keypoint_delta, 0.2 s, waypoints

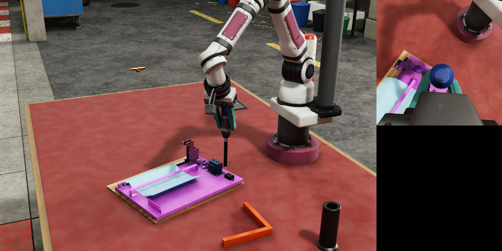R 100 520 1250, 19 88 43, 91 0 -41, 30. Camera 1456, -1 38 92, 100 2 0

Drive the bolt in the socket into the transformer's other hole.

R498502500527500488473500512
